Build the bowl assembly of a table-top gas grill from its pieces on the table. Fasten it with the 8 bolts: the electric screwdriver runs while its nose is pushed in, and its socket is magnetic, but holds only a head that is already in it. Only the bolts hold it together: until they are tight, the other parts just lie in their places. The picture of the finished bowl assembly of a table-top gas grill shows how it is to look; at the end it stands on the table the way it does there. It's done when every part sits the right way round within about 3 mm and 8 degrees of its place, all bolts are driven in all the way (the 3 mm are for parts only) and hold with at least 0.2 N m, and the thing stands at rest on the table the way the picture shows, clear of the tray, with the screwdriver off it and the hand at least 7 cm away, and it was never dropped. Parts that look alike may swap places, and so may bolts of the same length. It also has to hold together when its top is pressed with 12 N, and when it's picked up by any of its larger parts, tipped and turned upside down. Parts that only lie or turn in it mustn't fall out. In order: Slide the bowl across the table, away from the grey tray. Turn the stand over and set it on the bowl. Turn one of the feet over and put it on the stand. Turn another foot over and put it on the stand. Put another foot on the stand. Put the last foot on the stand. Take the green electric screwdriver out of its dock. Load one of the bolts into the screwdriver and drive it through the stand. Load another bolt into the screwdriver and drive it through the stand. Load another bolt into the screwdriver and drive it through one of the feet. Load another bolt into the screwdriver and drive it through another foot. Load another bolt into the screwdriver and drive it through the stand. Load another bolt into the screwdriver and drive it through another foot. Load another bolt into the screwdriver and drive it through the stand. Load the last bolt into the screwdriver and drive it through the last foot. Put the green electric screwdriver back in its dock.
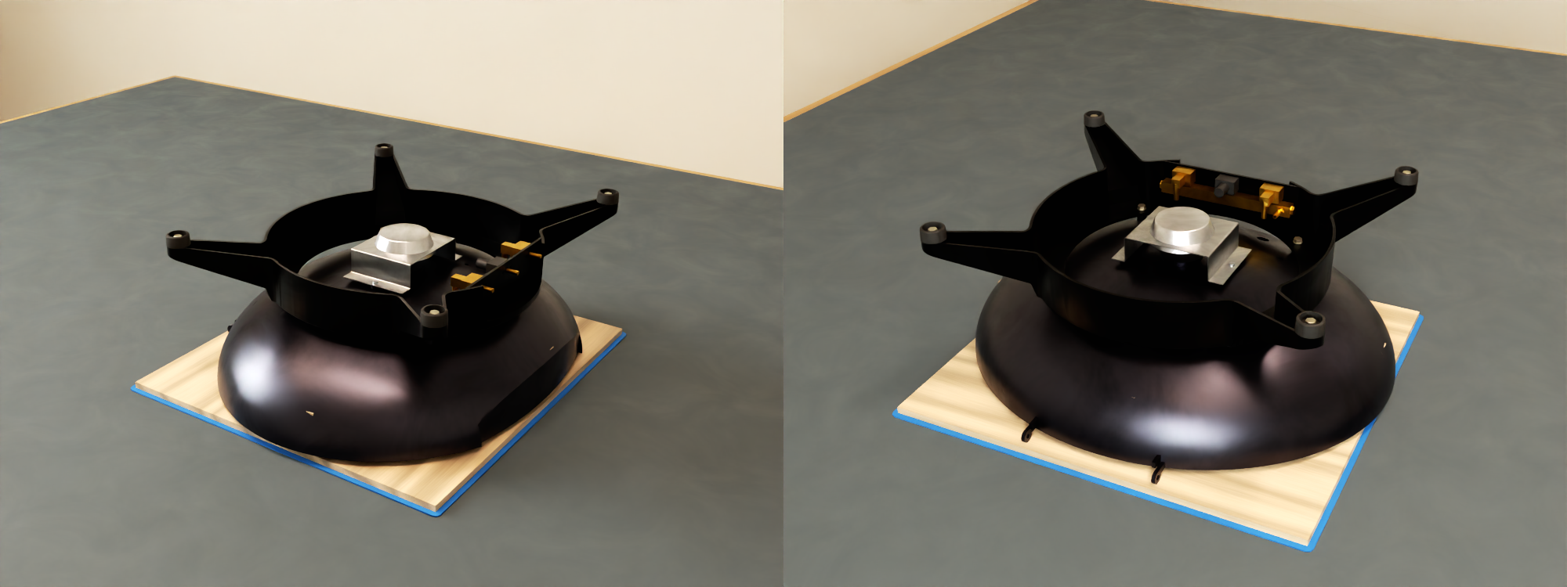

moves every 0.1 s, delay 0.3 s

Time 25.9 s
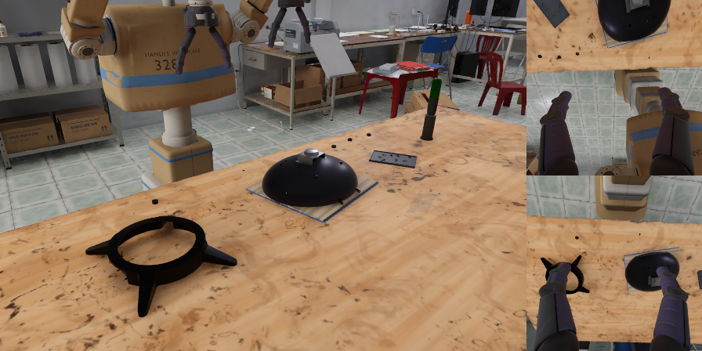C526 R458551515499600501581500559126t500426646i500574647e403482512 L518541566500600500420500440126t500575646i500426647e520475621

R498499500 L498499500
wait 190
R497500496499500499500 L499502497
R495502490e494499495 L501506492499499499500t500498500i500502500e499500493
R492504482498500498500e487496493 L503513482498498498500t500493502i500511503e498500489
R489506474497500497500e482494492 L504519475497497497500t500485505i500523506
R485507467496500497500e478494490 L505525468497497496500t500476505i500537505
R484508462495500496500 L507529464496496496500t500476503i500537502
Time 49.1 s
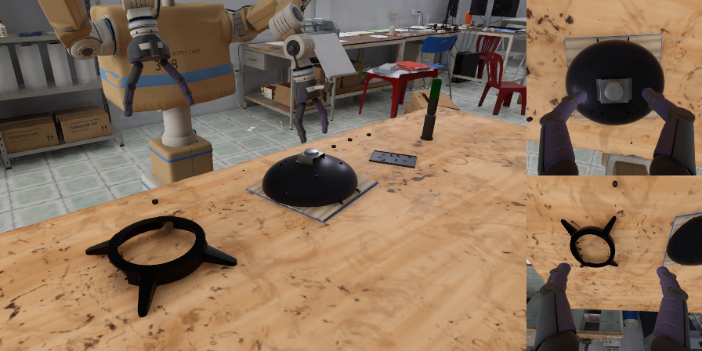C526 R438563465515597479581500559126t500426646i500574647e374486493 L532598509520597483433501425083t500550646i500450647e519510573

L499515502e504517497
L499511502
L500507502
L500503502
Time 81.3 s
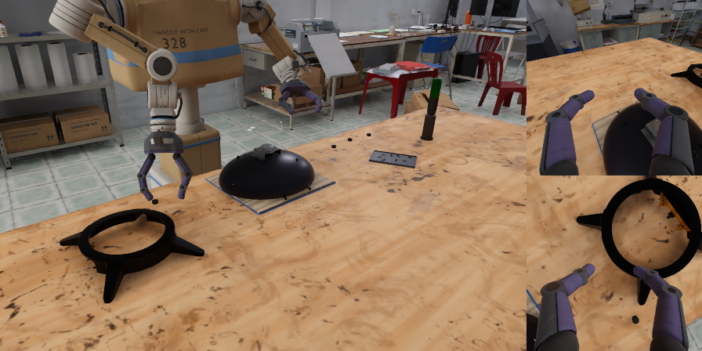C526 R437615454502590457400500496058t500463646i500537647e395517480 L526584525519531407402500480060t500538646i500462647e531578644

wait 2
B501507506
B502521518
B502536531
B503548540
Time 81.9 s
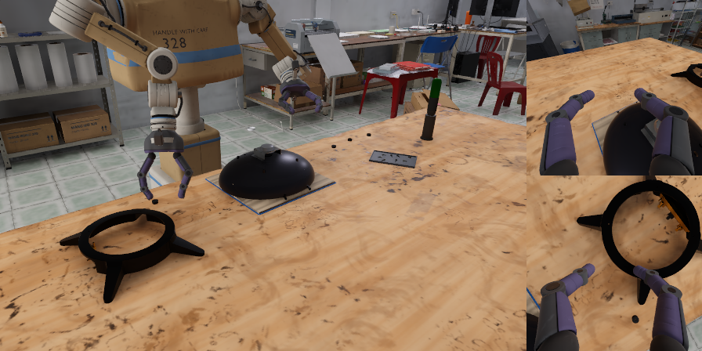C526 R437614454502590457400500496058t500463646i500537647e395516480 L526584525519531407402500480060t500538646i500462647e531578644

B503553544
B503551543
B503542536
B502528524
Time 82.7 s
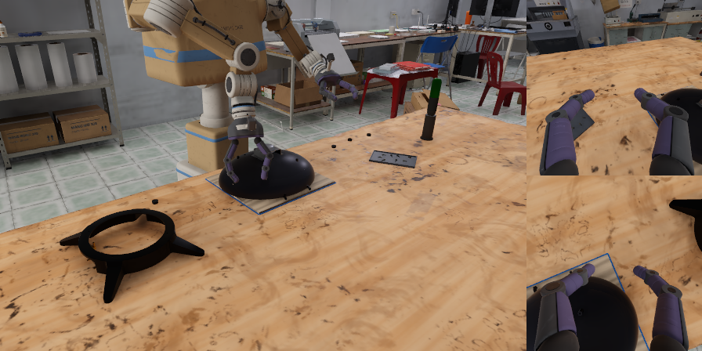C526 R487614476509590458402500479058t500463646i500537647e440516493 L563585561534531411407499464060t500538646i500462647e545578679

hold
R500498502
hold
hold
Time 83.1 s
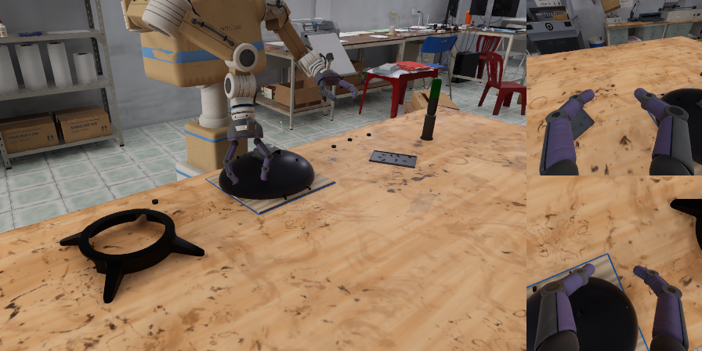C526 R487614476509590458402500478058t500463646i500537647e441516494 L562584562535531412407500463060t500538646i500462647e545578680

hold
hold
hold
hold
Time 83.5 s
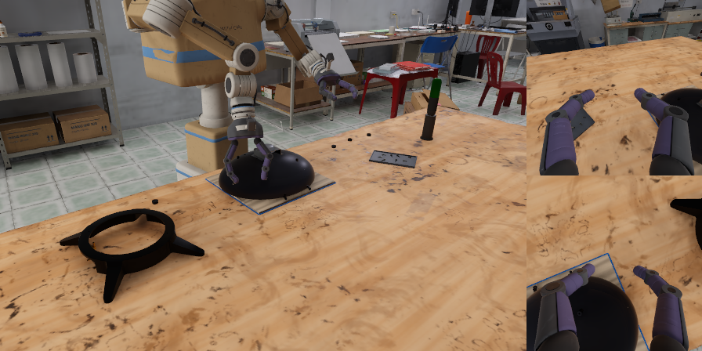C526 R487614476509590458402500478058t500463646i500537647e441516494 L562584562535531412407500463060t500538646i500462647e545578680

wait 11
R496495500
R491491498500501500500
R483485496
R475481494500502500500 L498498501
R467477491500503500500
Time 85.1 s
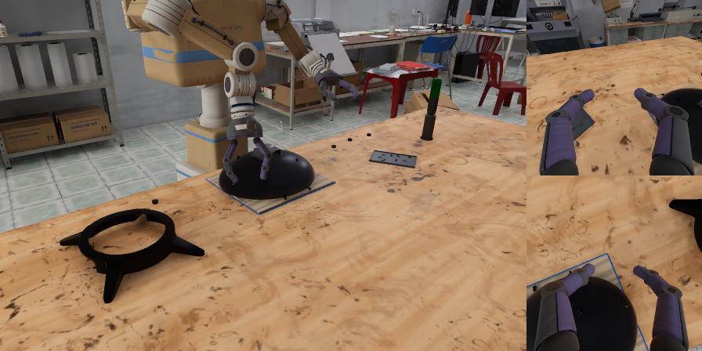C526 R486613476509590458402500478058t500463646i500537647e440516494 L562584562535531412407500463060t500538646i500462647e545578680

R462476490500504500500 L498499501
R459477490500504500500
R458479491500504501500 L498499500
R457482491500504501500
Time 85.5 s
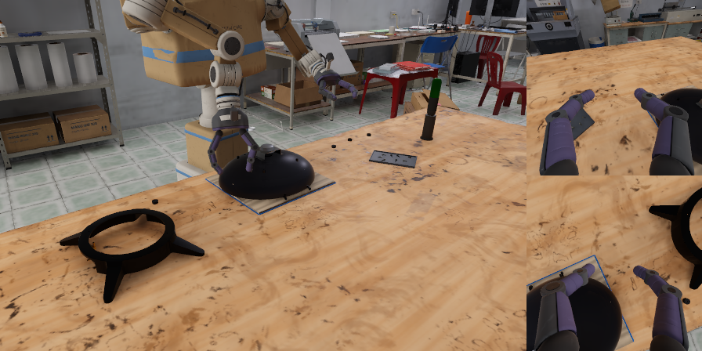C526 R476606473508590458402500482058t500463646i500537647e431511490 L562584562535531412407500463060t500538646i500462647e545578680

R457486490500504501500
R455490488500504500500
R452494487500504500500e452502502
R451498488500505501500
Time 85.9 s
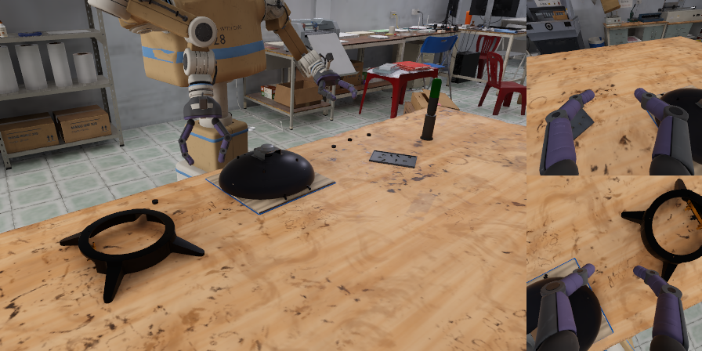C526 R459598469506590457401501487058t500463646i500537647e414506487 L562584561535531412407500463060t500538646i500462647e545578680

R452500489500505501500
R458504490500504500500
R465506492500503500500
R474506494
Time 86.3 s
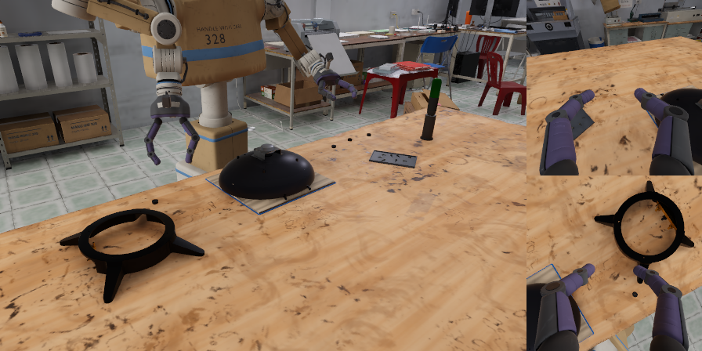C526 R439596464503590457400500493058t500463646i500537647e393507488 L562584561535531412407500463060t500538646i500462647e545578680

R484504496500502501500e486511505
R492501498
hold
hold
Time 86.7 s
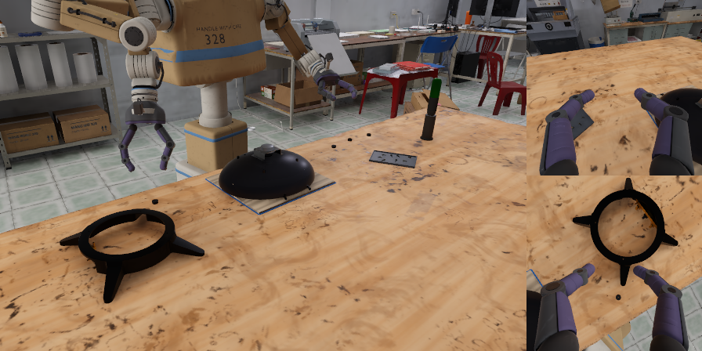C526 R426599461502591458400501496058t500463646i500537647e377513492 L562584561535531412407500463060t500538646i500462647e545578680

hold
hold
hold
hold
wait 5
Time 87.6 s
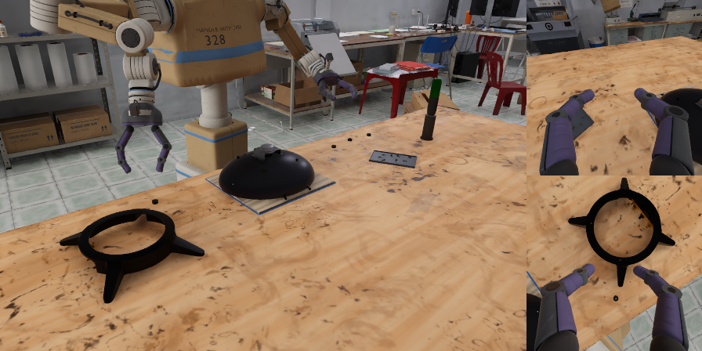C526 R425599460501591458400500498058t500463646i500537647e376515493 L562584561535531412407500463060t500538646i500462647e545578680

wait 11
R499500502
R498504502
R496511503
R493518504e495512501
R491524505
R490528505e494516503
R492529505
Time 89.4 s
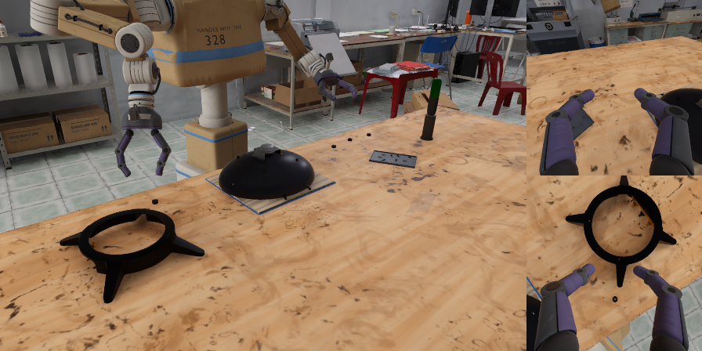C526 R424602460501591458400500498058t500463646i500537647e376516493 L562584561535531412407500463060t500538646i500462647e545578680

R492529506
R494523505
R495515504
R497508503
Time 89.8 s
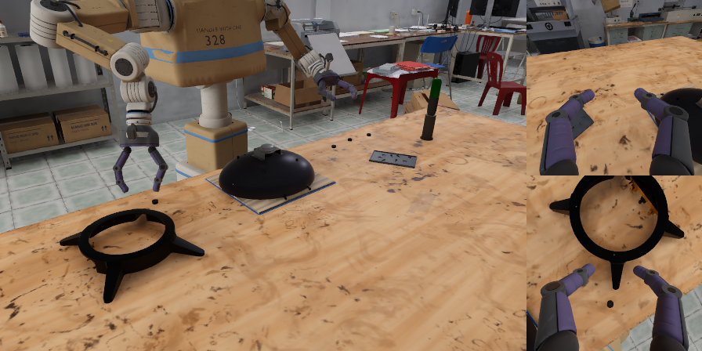C526 R420615462501591458400500498058t500463646i500537647e374522494 L562584561535531412407500463060t500538646i500462647e545578680

hold
hold
hold
hold
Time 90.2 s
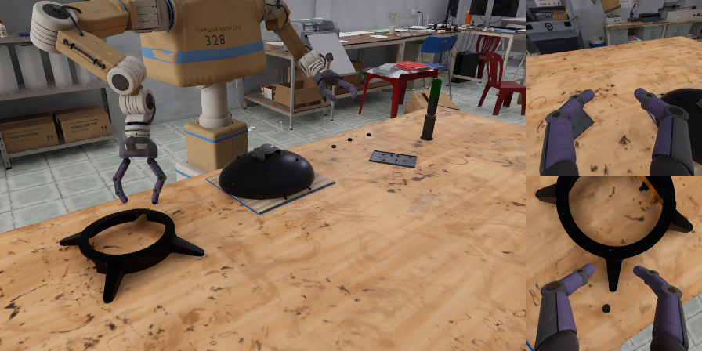C526 R419621463501591458400500498058t500463646i500537647e374524494 L562584561535531412407500463060t500538646i500462647e545578680

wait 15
R500501501
R500504500
R500509500e503506499
R500512500
R500515501
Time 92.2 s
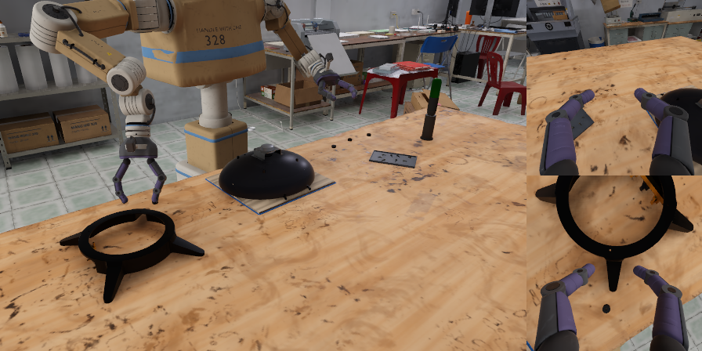C526 R419622463501591458400500498058t500463646i500537647e374524494 L562584561535531412407500463060t500538646i500462647e545578680

R500515501
R499514501
R500511501
R500507502
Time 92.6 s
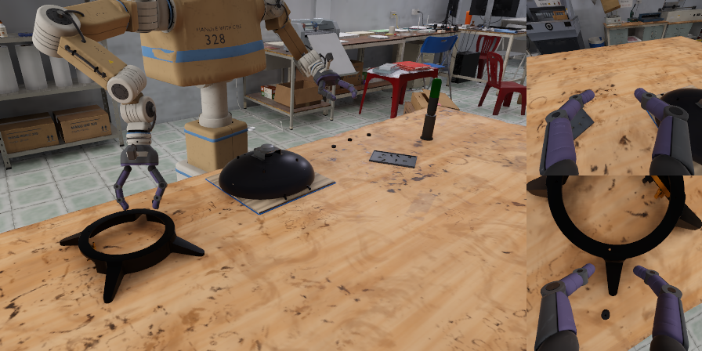C526 R419627463501591458400500498058t500463646i500537647e375527493 L562584561535531412407500463060t500538646i500462647e545578680

R500503502
R499501501
hold
hold
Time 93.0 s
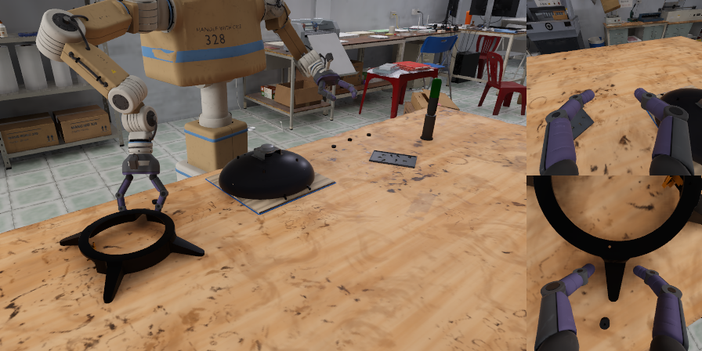C526 R419632463501591458400500498058t500463646i500537647e377529493 L562584561535531412407500463060t500538646i500462647e545578680

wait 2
Rt500504500i500496500
Rt500505500i500495500
Rt500505500i500495500
Rt500505500i500494500
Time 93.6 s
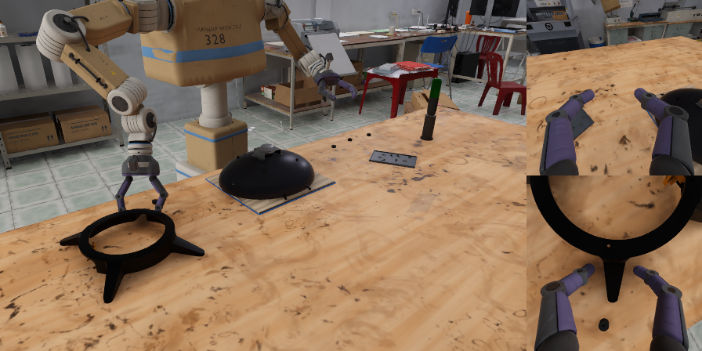C526 R418633463501591458400500498058t500463646i500537647e377529493 L562584561535531412407500463060t500538646i500462647e545578680

Rt500505500i500494500
Rt500505500i500494500
Rt500505500i500494500
Rt500505500i500494500
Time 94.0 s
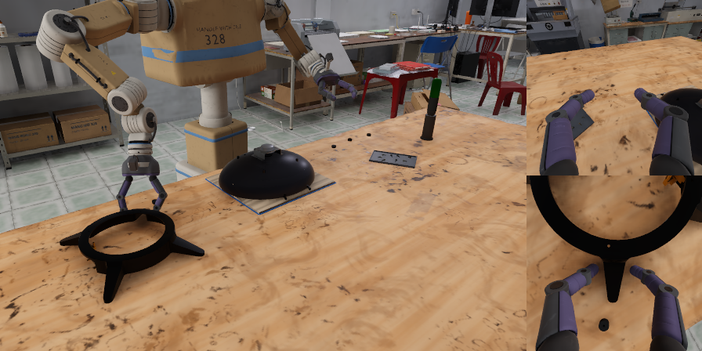C526 R418633463501591458400500498047t500468646i500531647e377529493 L562584561535531412407500463060t500538646i500462647e545578680

Rt500505500i500494500
Rt500505500i500494500
Rt500505500i500494500
Rt500501500i500498499
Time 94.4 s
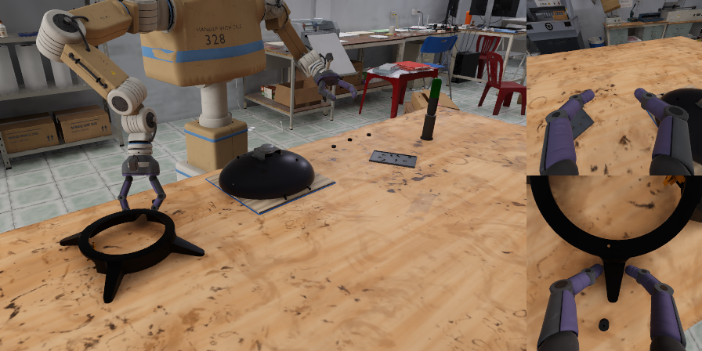C526 R418633463501591458400500498031t500476646i500523647e377529493 L562584561535531412407500463060t500538646i500462647e545578680

Rt500509497i500486495
Rt500519492i500471486
Rt500528486i500461477
Ri500463479
Ri500463479
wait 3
Ri500463480
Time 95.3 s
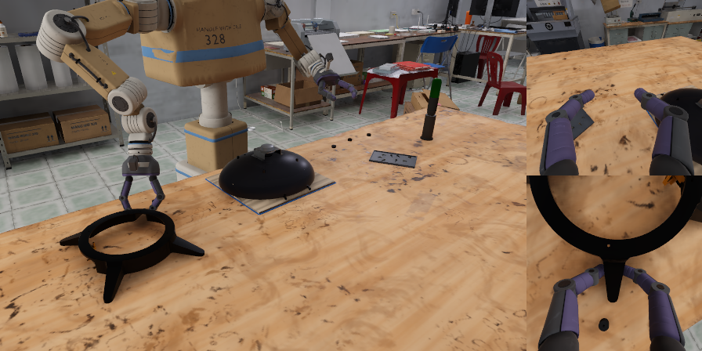C526 R418633463501591458400500498020t500481645i500517645e378529493 L562584561535531412407500463060t500538646i500462647e545578680

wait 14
Rt500527486
hold
hold
hold
hold
hold
hold
hold
hold
Ri500464480
hold
hold
hold
hold
hold
hold
R500497501
R500496501
R499493501
R499488501
R499481500
R500473499
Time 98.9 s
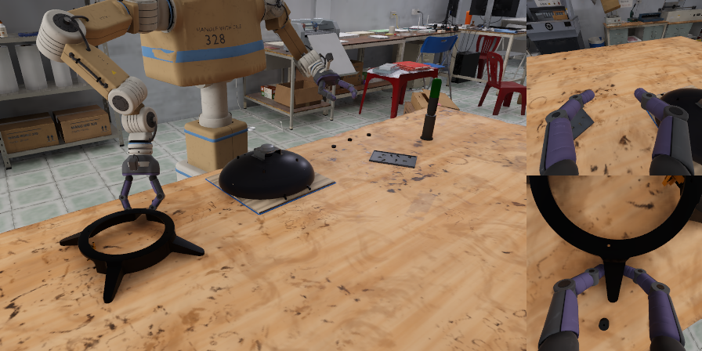C526 R418633463501591458400500498020t500481645i500518646e378529493 L562584561535531412407500463060t500538646i500462647e545578680

R500465496i500463480
R501459494
R501455490499500500500
R501453487t500526487
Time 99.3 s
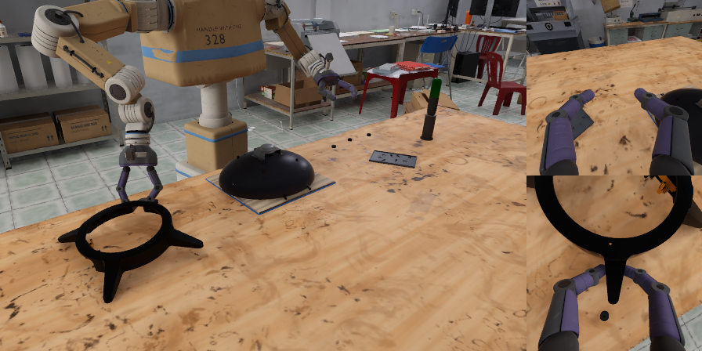C526 R418625462501591458400500498020t500482645i500518646e374526494 L562584561535531412407500463060t500538646i500462647e545578680

R501453484498500500500
R502454483497500501500
R502456480495500501500
R502457477494500500500i500462479
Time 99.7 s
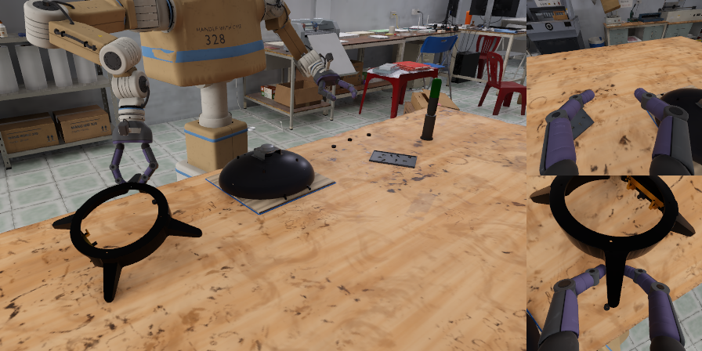C526 R418610458502590457400501498020t500482645i500518646e369522496 L562584561535531412407500463060t500538646i500462647e545578680

R501459475492500500500 L500499502
R501461475490500500500
R501462473488500500500
R501465470488500500500
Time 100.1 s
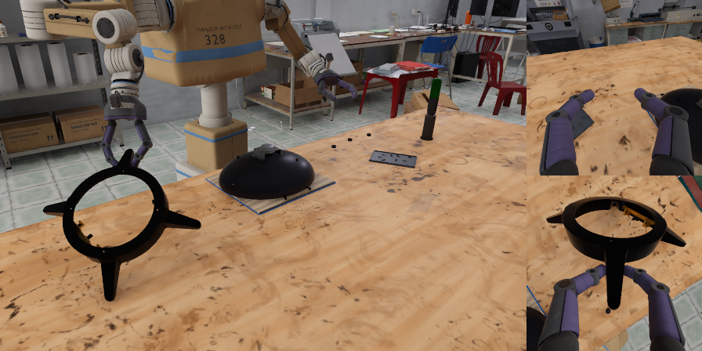C526 R419590448502588452400501498019t500482645i500518646e369519497 L562584561535531412407500463060t500538646i500462647e545578680

R501467467488500500500
R502469465489500500500
R502472462490500500500
R502476462492500500500
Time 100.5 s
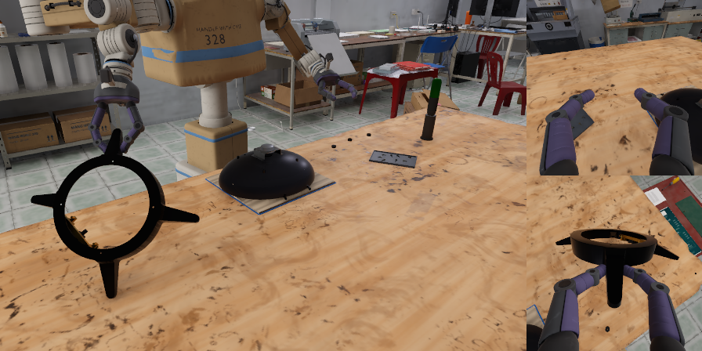C526 R419576435502580440400501498019t500482645i500518646e369517496 L562584561535531412407500463060t500538646i500462647e545578680

R501478460494500500500e513491494
R502478460
R503479466497500500500
R506480473
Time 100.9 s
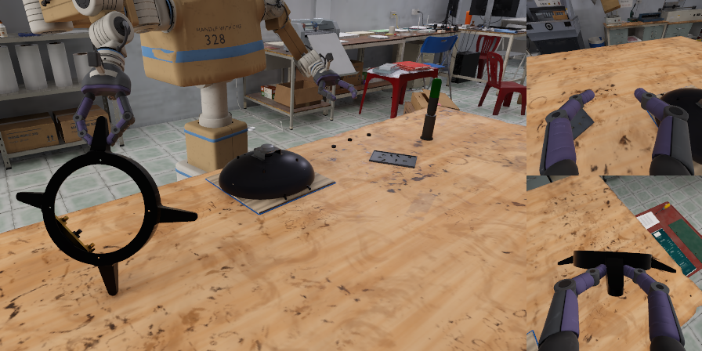C526 R419566419502573431400500498018t500483645i500517646e372516495 L562584561535531412407500463060t500538646i500462647e545578680

R511480485t500524488
R517481498i500465480
R523483512
R528485523499499500500
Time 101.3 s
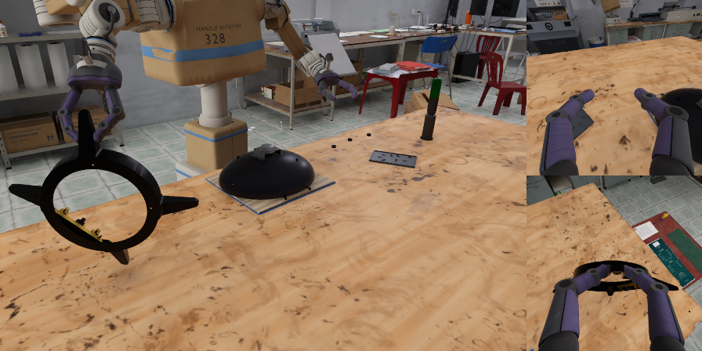C526 R421559405502571430400500498015t500484644i500516646e379512492 L562584561535531412407500463060t500538646i500462647e544577680

R532487531e515489498
R533489533e518484499
R535489533501500500500e523477500
R536488532502500500500e528472501
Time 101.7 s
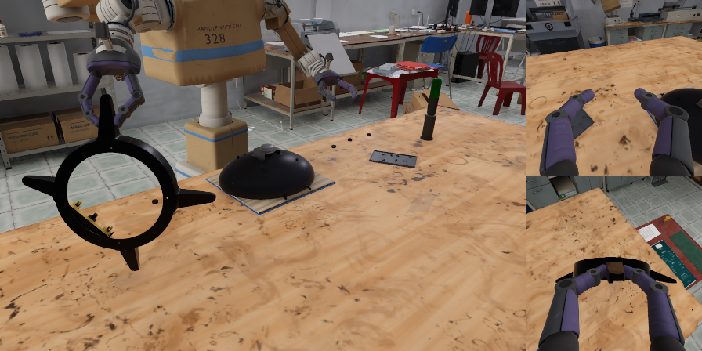C526 R431554410502570429400500497015t500484644i500516646e385509490 L562584561535531412407500463060t500538646i500462647e544577680

R536489532504500500500e531469504
R535489531505499500500e533468507
R534488531506499500500e535467511 L498499499
R534486533508500501500e536466514 L497497496
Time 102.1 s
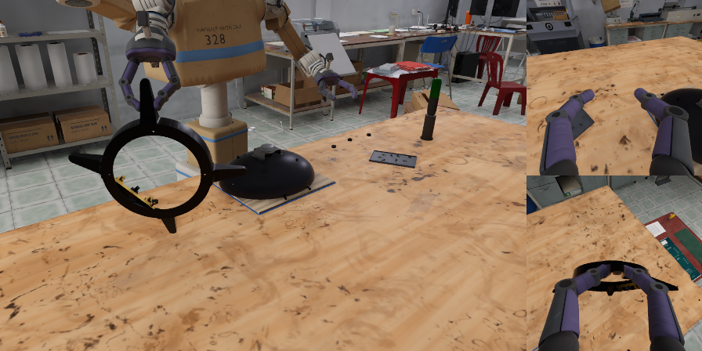C526 R443551421503571430400500496015t500484644i500516646e393500490 L562584561535531412407500463060t500538646i500462647e545578680

R533486533508500501500e538469517 L494496490500501501500
R534487532507500500500 L490496482500502502500
R534489531505499500500e535480518 L485498475500503502500
R535488531503499500500e535479521 L480497470500504501500
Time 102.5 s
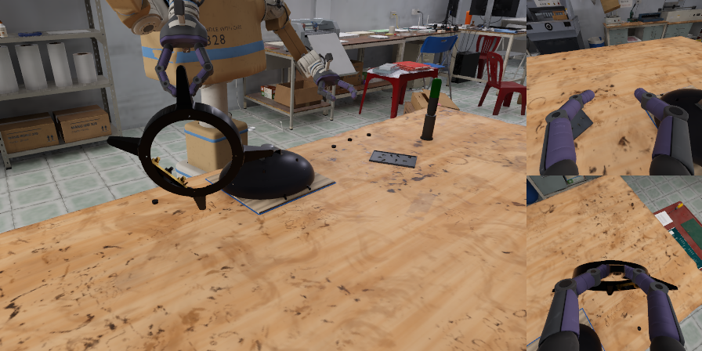C526 R459546435503577437400500496015t500484644i500516646e406487494 L561584560535531412407500463060t500538646i500462647e544579679

R534488531502499500500e536481523 L476499468500505501500
R534490531 L474501469500505501500
R534492531e535490522 L473504470500505501500
R535493532 L471506470500505500500
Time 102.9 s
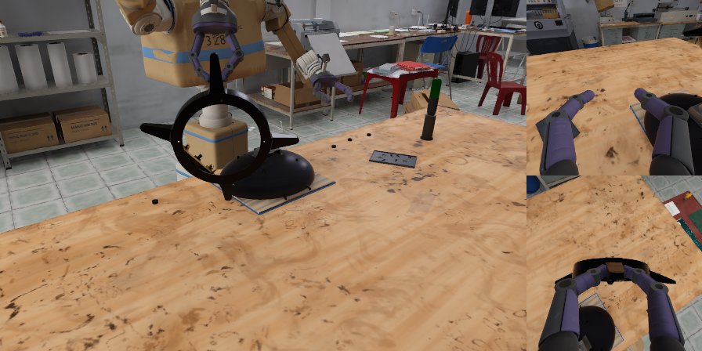C526 R474543447503581441400500495015t500484644i500516646e420478501 L554583549530532410405498468060t500538646i500462647e543582669

R535494532500499500500i500464479 L470507472500506500500
R534496533 L470507473500506500500e490502473
R533497533e534500527 L470507473500506500500
R532497532 L469508475500505500500
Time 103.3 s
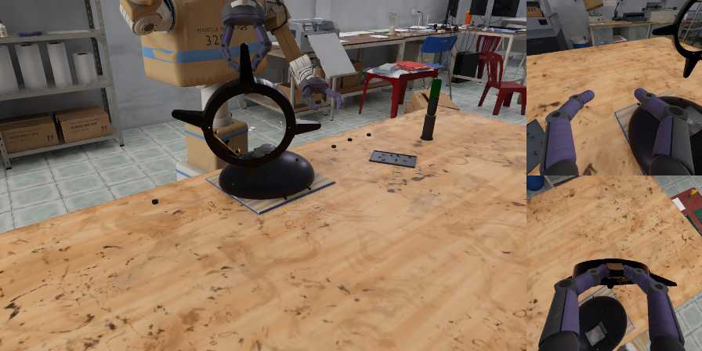C526 R489540459504581442400500495015t500484644i500516646e433473510 L543586536523532408403497474060t500538646i500462647e538585656

R532497532500499500500e532503530 L467508476499506499500
R531497531 L466509475499506499500
R528497527 L468510477500506499500
R524498523 L471510480500505499500e489498481
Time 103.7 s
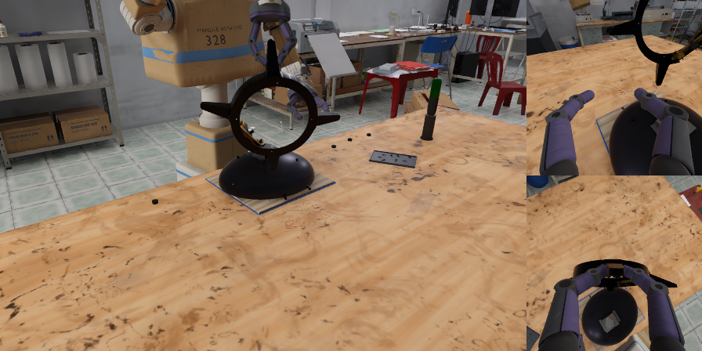C526 R503540472504582442400500494015t500484644i500516646e447473520 L530590525516532407402497482060t500538646i500462647e533586645

R517498518500499499500 L477508486499504499500
R511498513 L484505492499503499500
R505498508t500522489 L491502497500502499500
R502498504 L496500499
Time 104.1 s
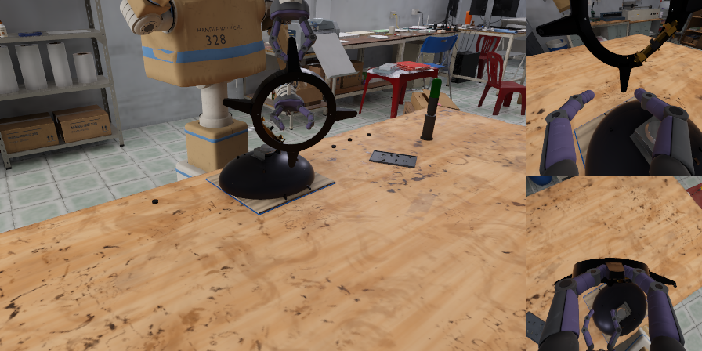C526 R513540481504582442400500493015t500484644i500516646e458476531 L519594516510532406401499489060t500538646i500462647e527586637

hold
hold
hold
hold
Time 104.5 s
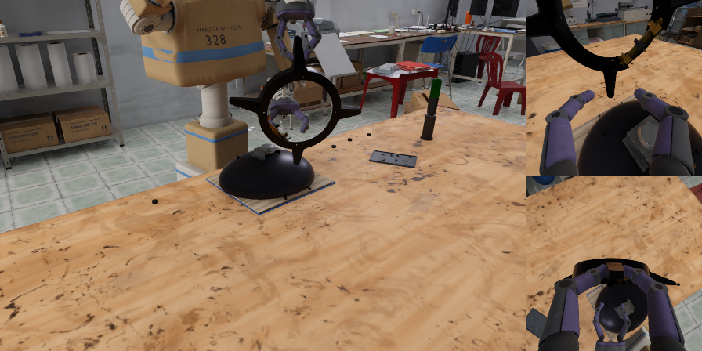C526 R517540485505582442400501493015t500484644i500516646e461477534 L515595513508531405400500492060t500538646i500462647e525586634

hold
hold
hold
hold
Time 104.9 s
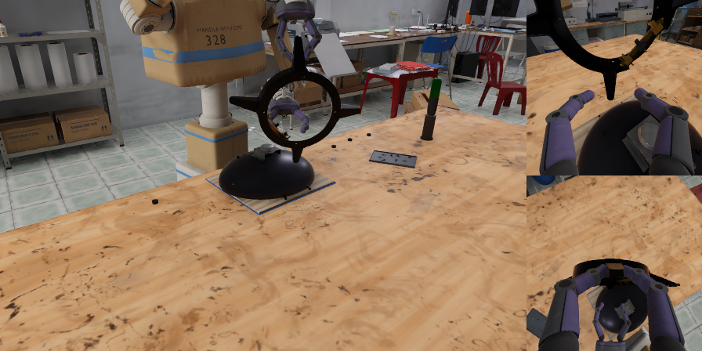C526 R517540485505582442400501492015t500484644i500516646e461477534 L515595513508531405400500492060t500538646i500462647e525586634

hold
hold
hold
hold
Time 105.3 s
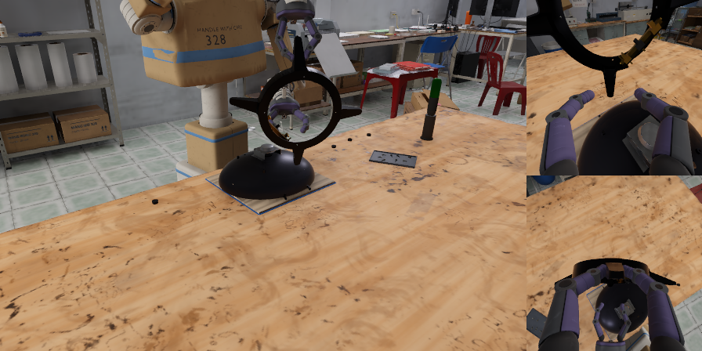C526 R517540484505582442400501492015t500484644i500516646e461477534 L515595513508531405400500492060t500538646i500462647e525586634

hold
hold
hold
hold
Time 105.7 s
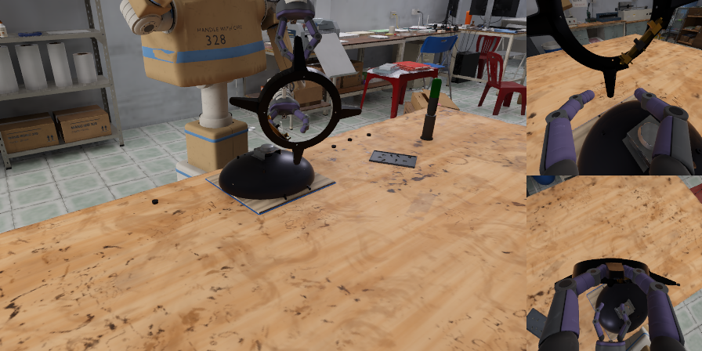C526 R517540484505582442400501492015t500484644i500516646e461477534 L515596513508531405400500492060t500538646i500462647e525586634

hold
hold
hold
hold
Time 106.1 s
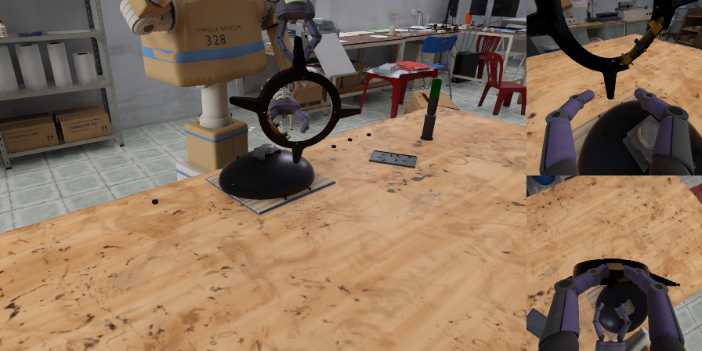C526 R517540484505582442400501492015t500484644i500516646e461477534 L515595513508531405400500492060t500538646i500462647e525586634

hold
hold
hold
Le505497498
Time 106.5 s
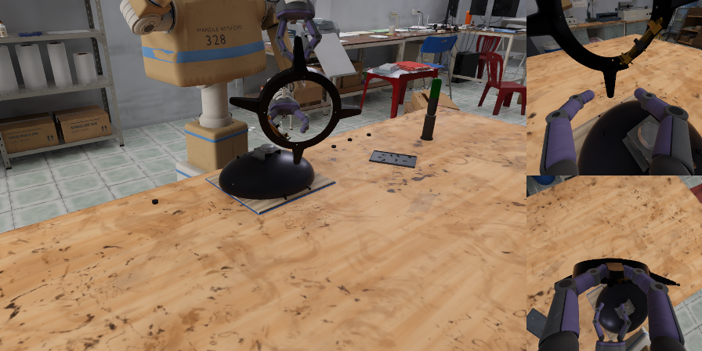C526 R517540484505582442400501492015t500484644i500516646e461477534 L515595513508531405400500492060t500538646i500462647e525586634

Le512494496
Ri500464478 Le516492495
L500500498
L502502494e506494492
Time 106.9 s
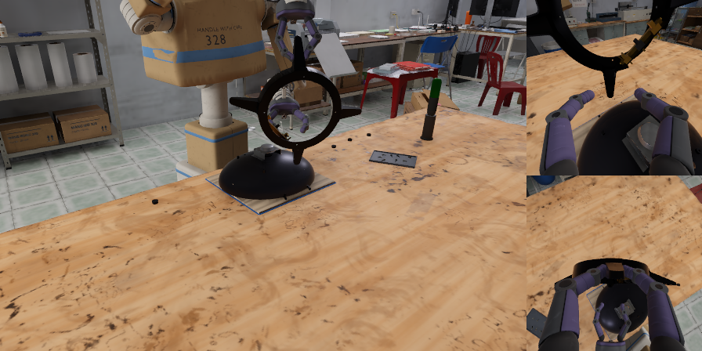C526 R517540484505582442400501492015t500484644i500516646e461477534 L515595513508531405400500492060t500538646i500462647e526586634

L503504488
L505506482
L506507479
L505506480
